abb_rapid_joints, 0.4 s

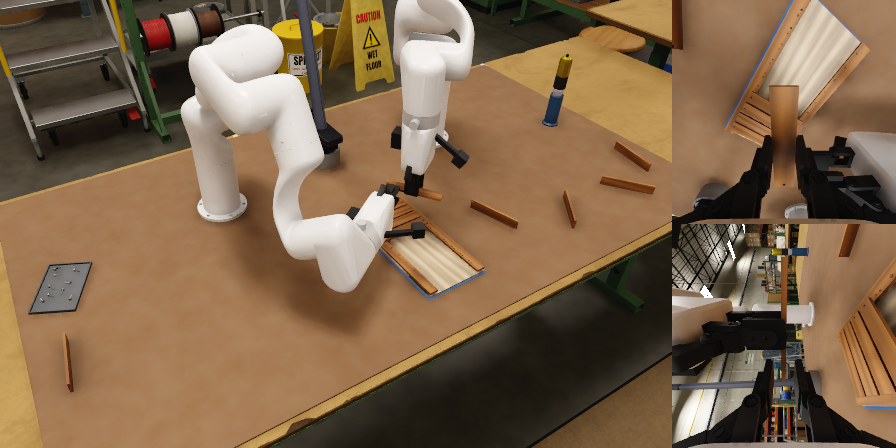R joints 8 37 -2 111 65 106 -62, 409 -61 150, -57 82 -1, 0 0 -100, 22. L joints 50 6 -7 120 1 54 77, 414 1 174, 0 -1 -100, 57 -82 1, 24. Camera 1214 -668 900, -67 39 -64, 51 86 -1
T_ROB_R: MoveAbsJ [7.9,37.1,-2.4,111.3,65.3,105.7,-62.3], vmax, fine, tool0;
T_ROB_R: g_MoveTo 22.0;
T_ROB_L: MoveAbsJ [49.6,5.8,-6.9,119.5,0.9,54.4,77.1], vmax, fine, tool0;
T_ROB_L: g_MoveTo 24.2;

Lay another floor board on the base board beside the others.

T_ROB_R: MoveAbsJ [4.2,37.9,-9.3,104.6,56.7,109.6,-59.0], vmax, fine, tool0;
T_ROB_R: g_MoveTo 28.0;
T_ROB_L: MoveAbsJ [47.2,8.5,-5.6,118.7,3.4,54.4,52.2], vmax, fine, tool0;
T_ROB_L: g_MoveTo 18.4;
